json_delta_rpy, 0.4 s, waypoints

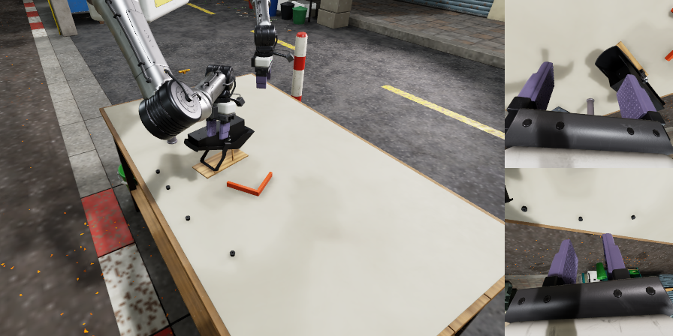R 250 -140 258, -1 -29 -96, 96 -28 7, 36. L 329 239 290, 0 0 -100, -1 -100 0, 85. Base. Camera 541 -976 788, -16 78 -61, 98 21 0

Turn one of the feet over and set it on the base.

{"right": {"position": {"x": 33.1, "y": -81.7, "z": -21.1}, "rotation": {"roll": -8.5, "pitch": 1.7, "yaw": 8.4}}, "left": {"position": {"x": 0.3, "y": -0.1, "z": 0.0}}}
